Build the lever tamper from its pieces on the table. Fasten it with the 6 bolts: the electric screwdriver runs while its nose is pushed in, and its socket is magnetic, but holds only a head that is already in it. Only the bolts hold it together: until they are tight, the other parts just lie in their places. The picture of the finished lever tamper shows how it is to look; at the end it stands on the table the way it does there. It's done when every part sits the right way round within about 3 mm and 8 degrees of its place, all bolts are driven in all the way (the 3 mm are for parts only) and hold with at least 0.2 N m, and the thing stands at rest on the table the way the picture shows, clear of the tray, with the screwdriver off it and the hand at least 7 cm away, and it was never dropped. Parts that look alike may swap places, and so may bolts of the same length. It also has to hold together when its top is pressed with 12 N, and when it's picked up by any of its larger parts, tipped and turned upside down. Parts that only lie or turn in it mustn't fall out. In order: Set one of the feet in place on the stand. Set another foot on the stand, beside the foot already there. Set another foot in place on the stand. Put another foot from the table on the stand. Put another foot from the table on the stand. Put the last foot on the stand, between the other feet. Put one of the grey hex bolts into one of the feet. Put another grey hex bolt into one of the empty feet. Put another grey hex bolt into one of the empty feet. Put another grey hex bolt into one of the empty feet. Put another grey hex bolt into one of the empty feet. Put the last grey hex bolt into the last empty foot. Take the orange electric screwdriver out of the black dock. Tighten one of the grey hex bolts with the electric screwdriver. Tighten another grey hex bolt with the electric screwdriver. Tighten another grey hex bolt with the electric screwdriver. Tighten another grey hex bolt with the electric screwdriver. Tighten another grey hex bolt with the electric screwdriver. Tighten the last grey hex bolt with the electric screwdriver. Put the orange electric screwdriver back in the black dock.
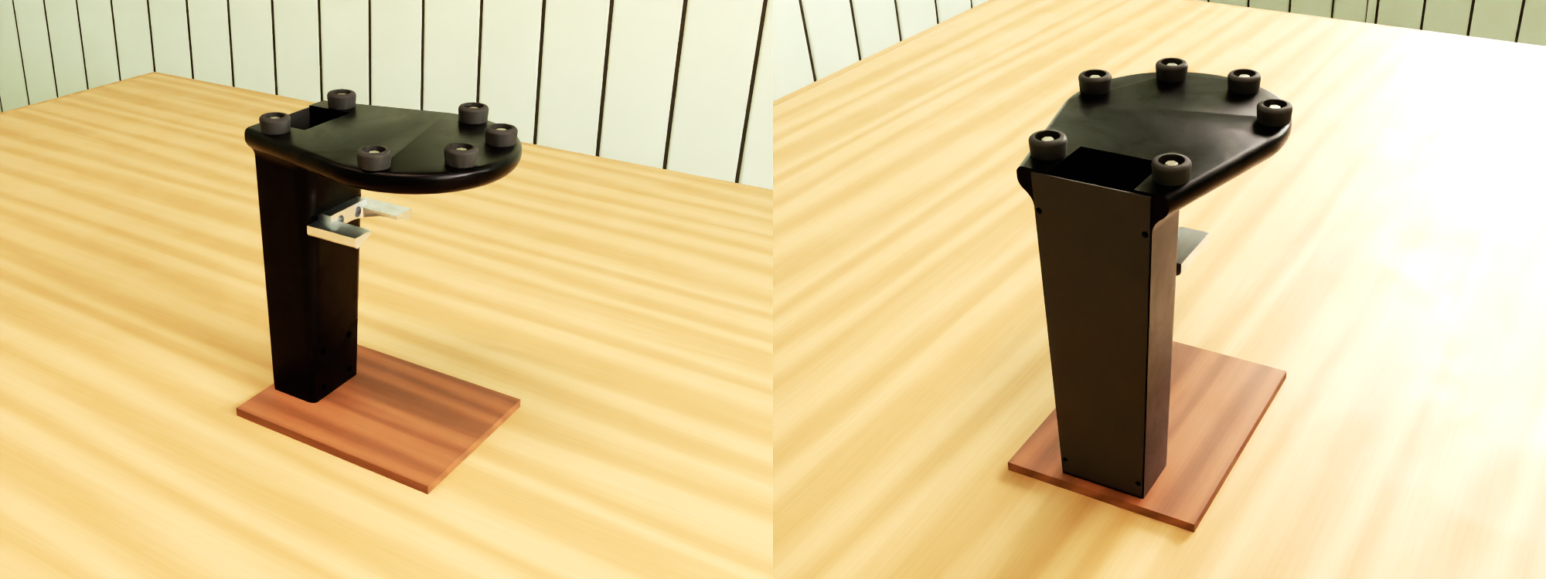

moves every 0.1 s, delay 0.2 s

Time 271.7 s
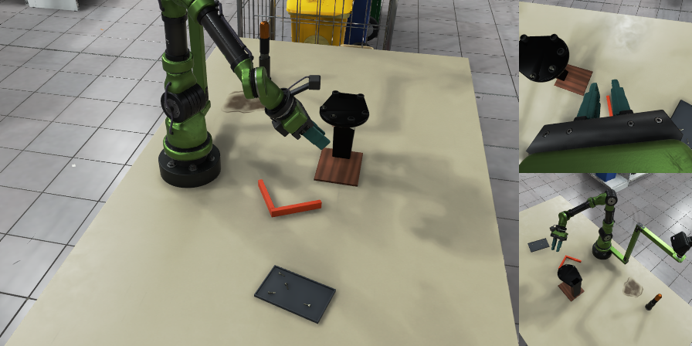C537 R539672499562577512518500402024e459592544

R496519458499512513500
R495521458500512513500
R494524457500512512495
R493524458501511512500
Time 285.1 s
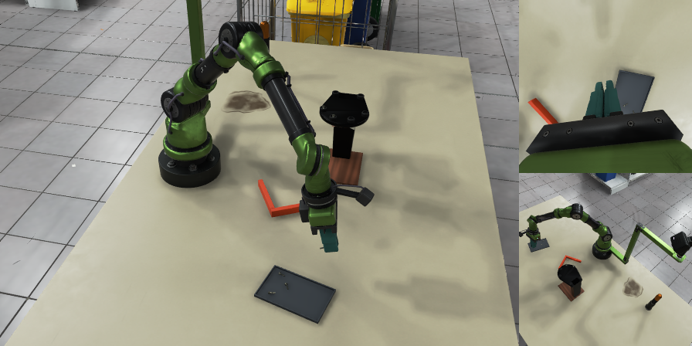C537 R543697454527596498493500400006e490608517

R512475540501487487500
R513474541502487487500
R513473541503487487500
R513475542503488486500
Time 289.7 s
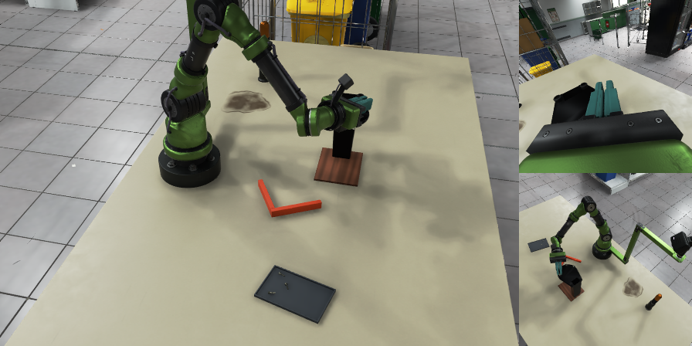C537 R570666540569519569571501429006e481601525

R500503500
R500502500
R500502500
hold
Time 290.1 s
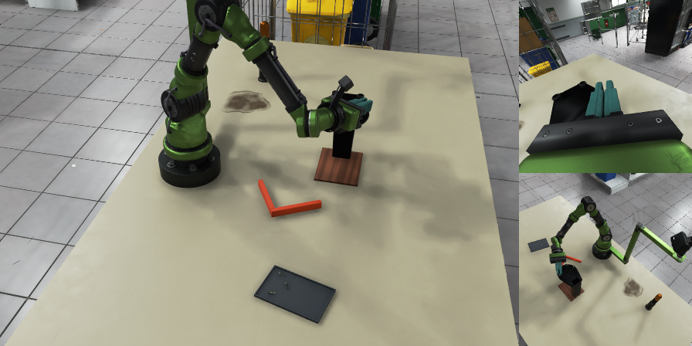C537 R570668540570519569570501429006e482601525

R500501500
R499501500500500499500
R500500500502500498500
R500500501502499498500
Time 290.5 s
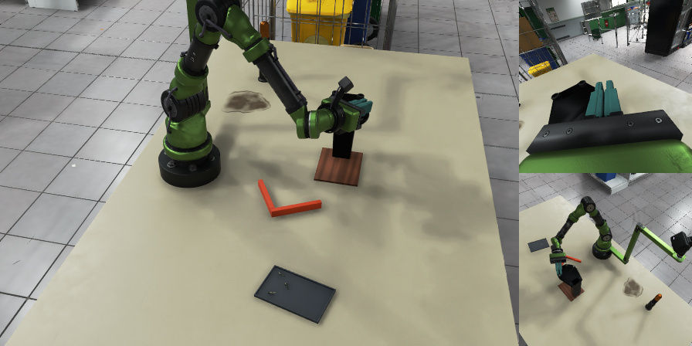C537 R570668540570519569571500429006e482601524

R500500501500497500500
R500500500498497502500
R499501499497499503500
R500501499497502503500
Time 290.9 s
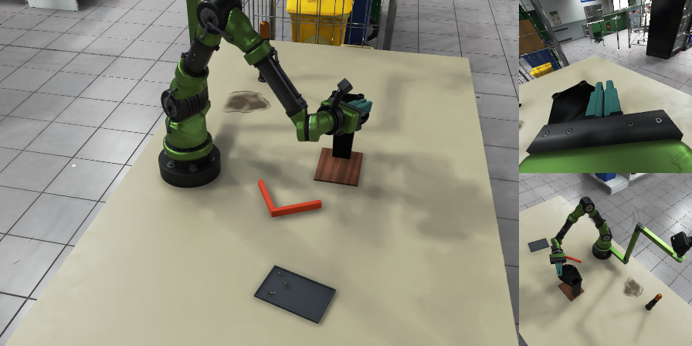C537 R570668540568518571572500431006e483602523

R501500499498505502500
R502500499500506500500
R501500500502504498500
R500499500502501497500
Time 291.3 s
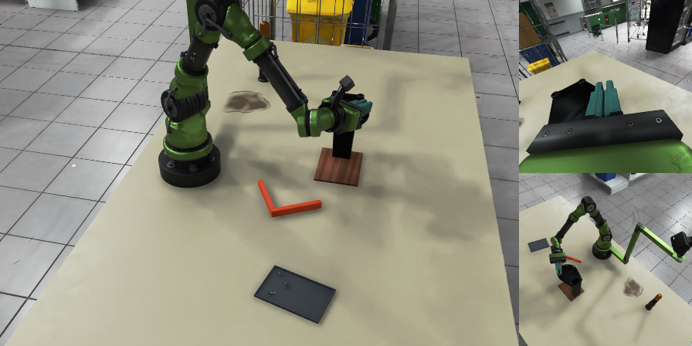C537 R571668540570522568569500428006e481600526

R500500500501498499500
R500500501500496500500
hold
hold
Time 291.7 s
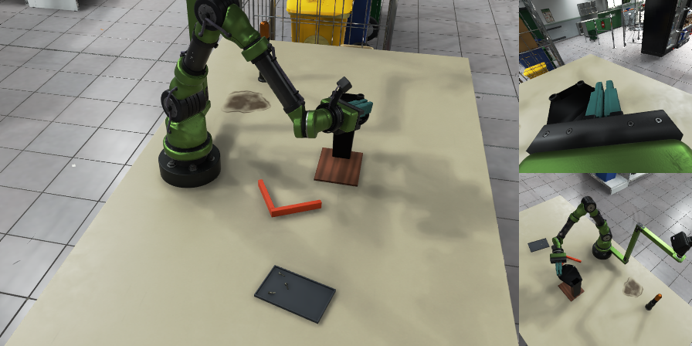C537 R571668540571519568569500428006e482601525

hold
hold
hold
hold
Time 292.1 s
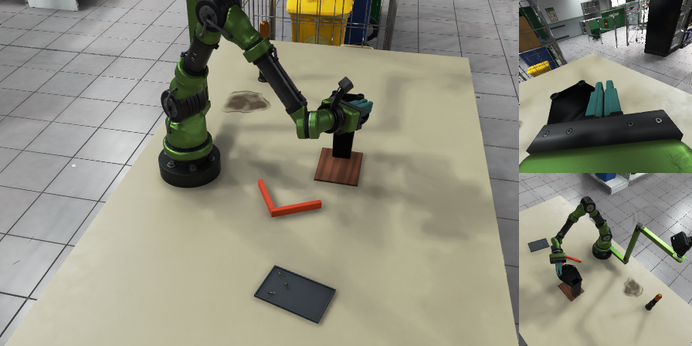C537 R571668540570519569570500429006e482601524

hold
hold
hold
hold
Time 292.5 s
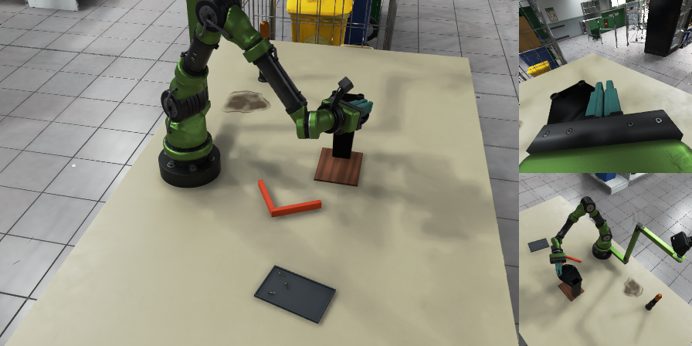C537 R571668540570519569570500429006e482601525

hold
R499502500
R499503500500499500500
hold
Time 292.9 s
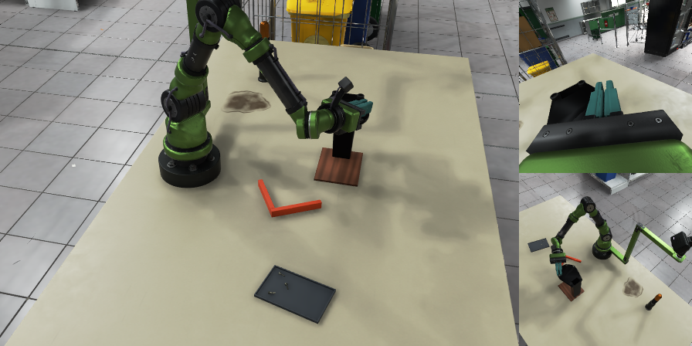C537 R571668540570519569570500429006e482601524

hold
hold
hold
hold
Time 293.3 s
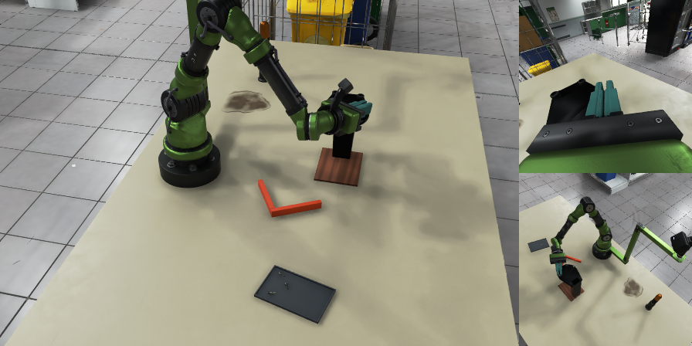C537 R570669540569519570571500429006e482602524

hold
hold
hold
hold
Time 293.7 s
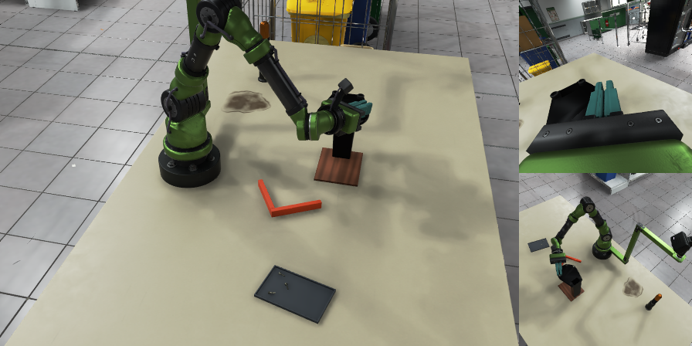C537 R570669540569519569571500429006e482602524

hold
R500500500500500500514
hold
hold
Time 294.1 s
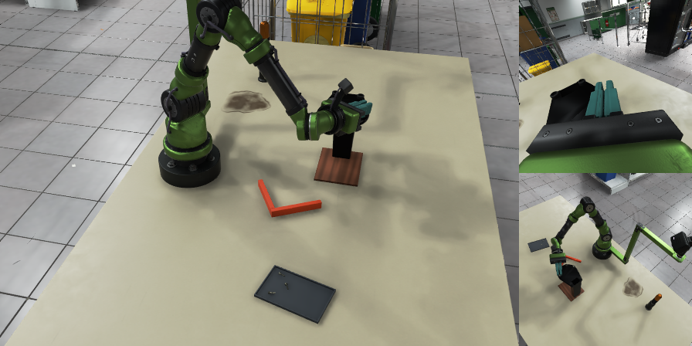C537 R570669540569519569571500429006e482602524

hold
hold
hold
hold
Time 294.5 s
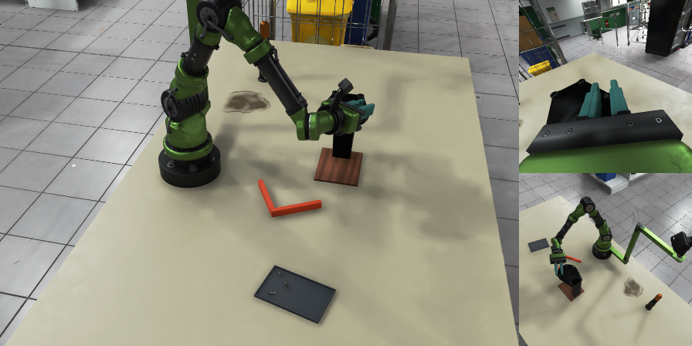C537 R570669540569519569571500429020e482602524

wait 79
R500499500
R500497501
R499493500
R498487497500499501500
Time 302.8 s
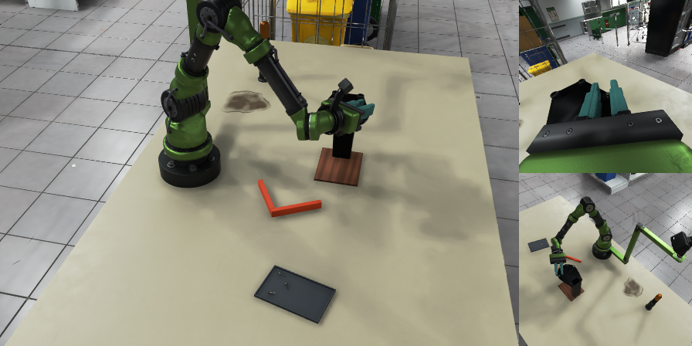C537 R570669540569519569571500429020e482601524

R495485490499496501500
R489486481498493502500
R483490471495490504500
R480496465493488506504
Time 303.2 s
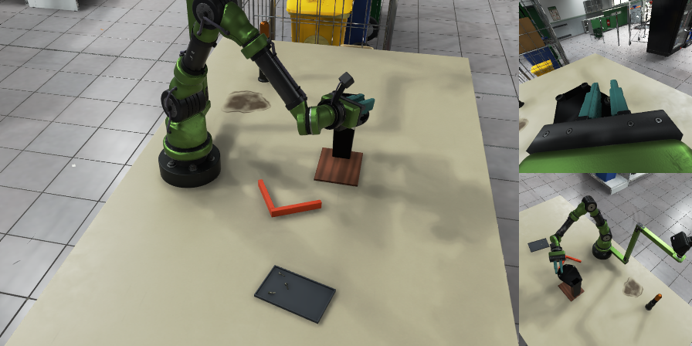C537 R569663537566521572574500432020e480600525

R478503462491489507500
R476508461490490507500
R476512462489490507497
R477516464488491508500
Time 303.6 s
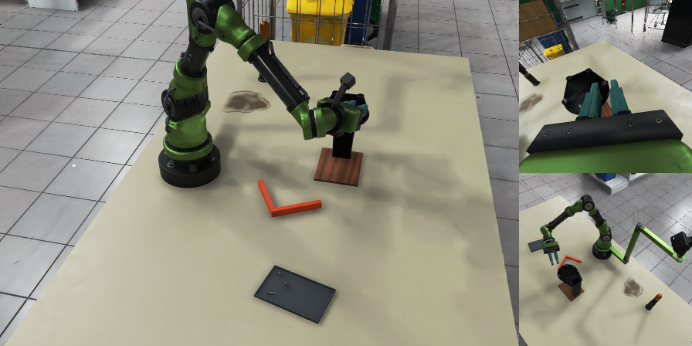C537 R560662522552535578583500445024e479603519

R478519465487491507500
R479521464487491506508
R480522464487492506500
R480523464487492506500
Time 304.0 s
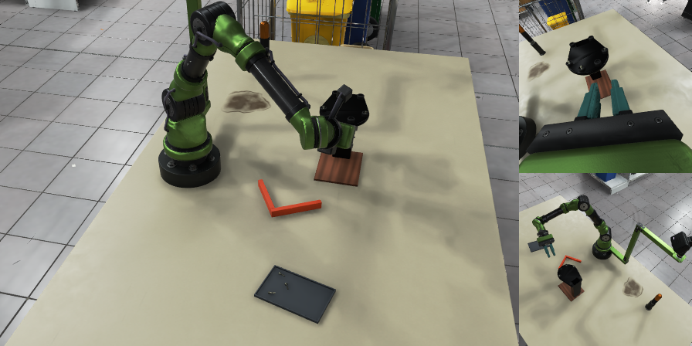C537 R550670505536554576590500457021e481607512

R480524465487491505500
R481525465487491505500
R480526465487491504500
R479527466487491504500
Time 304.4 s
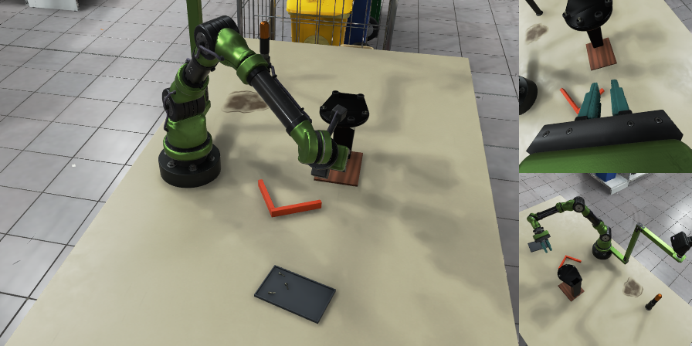C537 R542680490522570568595500469022e483612506

R479528467487490503500
R479528467487489502500
R479527466488488502500
R481528468488488502500
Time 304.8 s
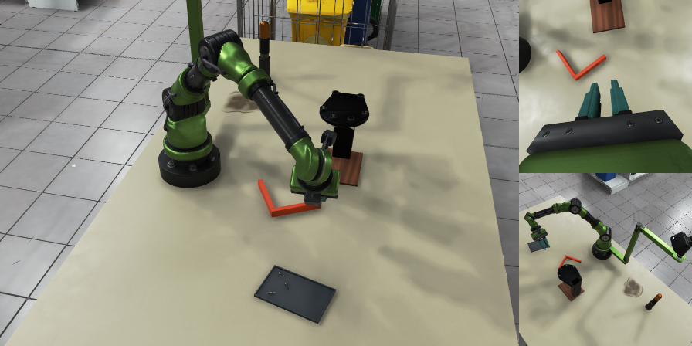C537 R533692475509583555599500484022e485616501

R481528469488487501500
R482527470489487500500
R484526471490487499500
R487525473491486499500
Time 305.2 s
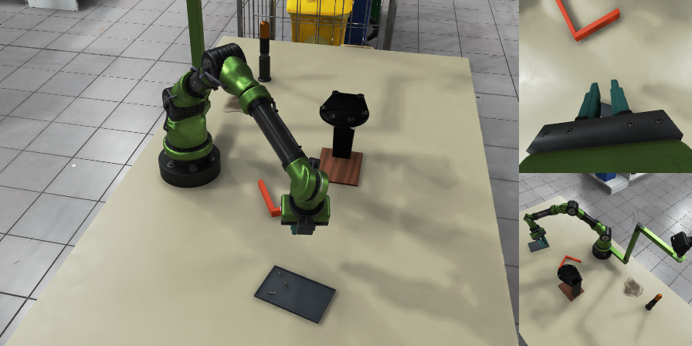C537 R524704460499591540600500503022e486622496

R490522477493487499500
R493518482495490499500
R494514488496493499500
R496509492497495500500
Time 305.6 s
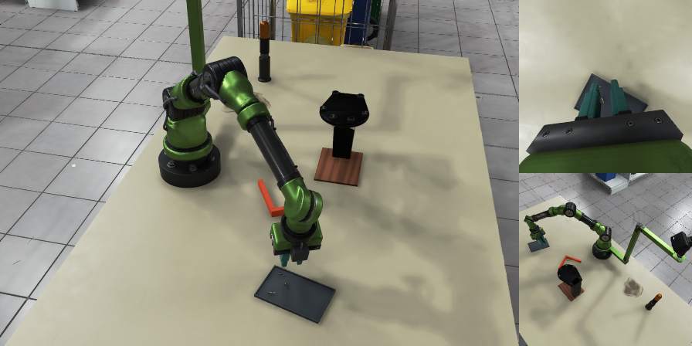C537 R519714449493595529598500522022e486627492

R497505496498497500500
hold
hold
hold
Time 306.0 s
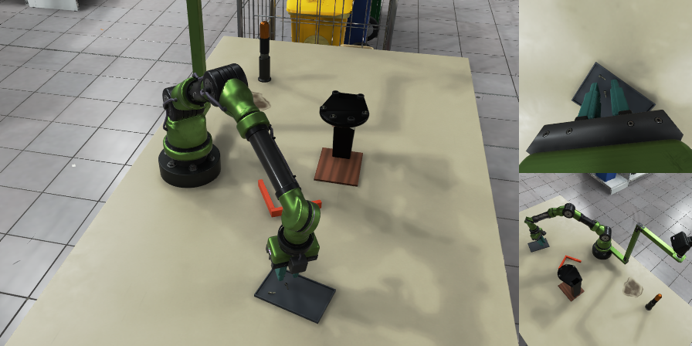C537 R517718446492597525596500529022e486627492

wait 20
R500500500500500500503
R500501500
R499503500500500500494
R499505499
R499505499
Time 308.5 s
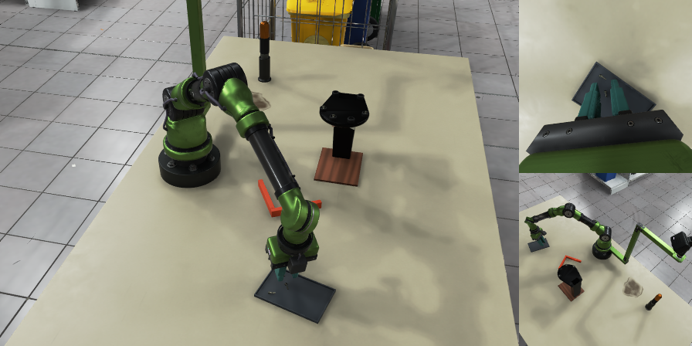C537 R517718446492597525596500529024e486627492

R499505499
R499506499500500500497
R499506500
R499505500
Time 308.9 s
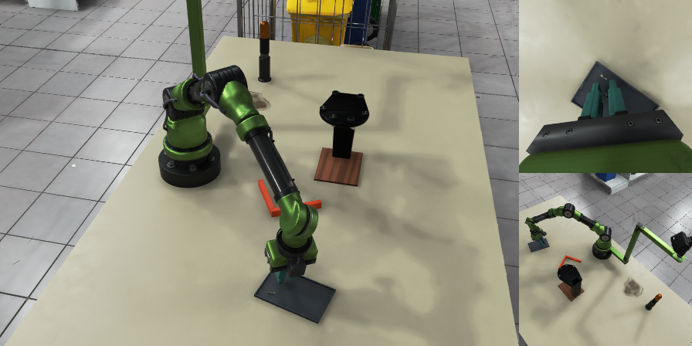C537 R517721446492597525596500529013e486629491

hold
R500502501
hold
hold
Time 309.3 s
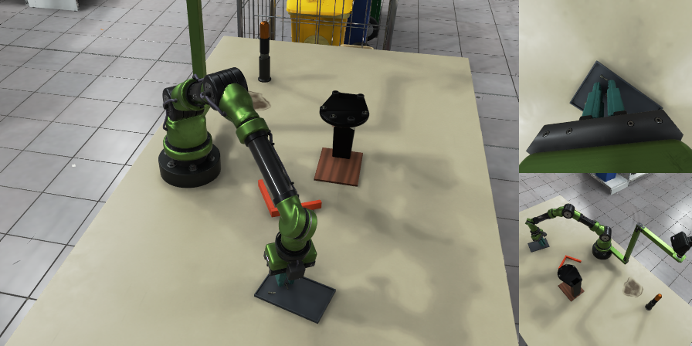C537 R517722446492597525596500528013e486629491

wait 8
R500500500500500500495
hold
hold
hold
R500500500500500500497
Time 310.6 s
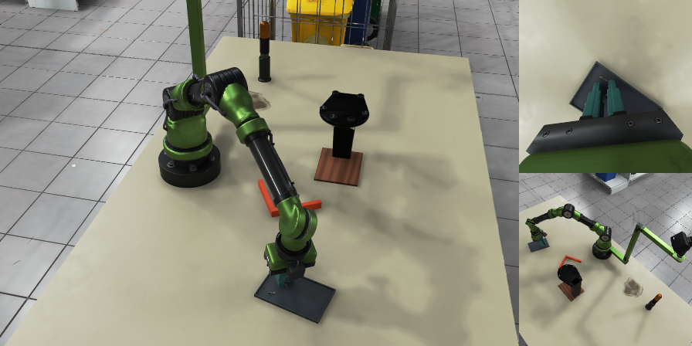C537 R517722446492597525596500529007e486629491

hold
hold
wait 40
R500498500
R500497500
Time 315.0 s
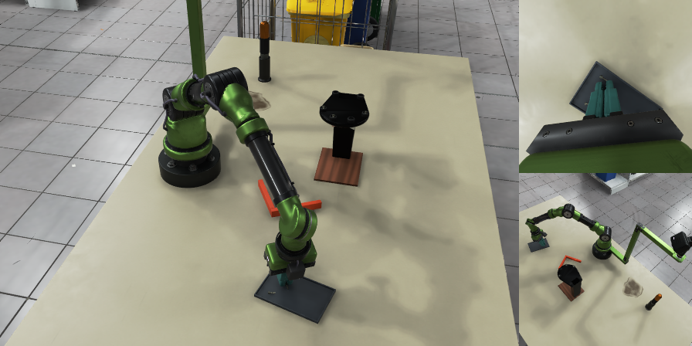C537 R517722446492597525596500529006e486629491

R500492501501501500500e496497500
R502486505502502500500
R505480513504505501500
R509477523508508502500
